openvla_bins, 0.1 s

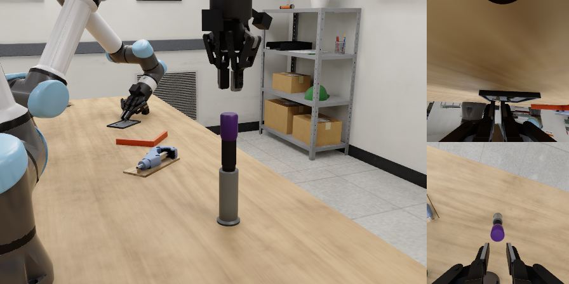R 31 -121 779, 0 96 29, 64 22 -74, 28. L -342 -108 1663, -38 76 -53, 90 17 -41, 9. Camera 1163, 0 -96 -29

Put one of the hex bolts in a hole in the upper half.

128 128 128 128 128 128 85 128 129 128 128 128 128 28
